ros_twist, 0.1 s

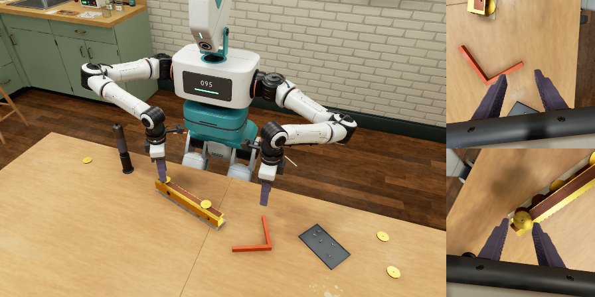R 411 -76 94, -2 1 -100, 88 47 -1, 46. L 419 324 139, -2 2 -100, -100 -5 2, 54. Base. Camera 1102 401 895, -73 -25 -64, -34 94 2

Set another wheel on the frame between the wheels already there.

right_twist: {linear: {x: -0.004, y: -0.120, z: 0.130}, angular: {x: 0.00, y: 0.00, z: 0.00}}
right_gripper: {position: 0.046}
left_twist: {linear: {x: -0.037, y: 0.203, z: -0.032}, angular: {x: 0.17, y: 0.18, z: 0.35}}
left_gripper: {position: 0.054}
cmd_vel: {linear: {x: 0.000, y: 0.000}, angular: {z: 0.00}}
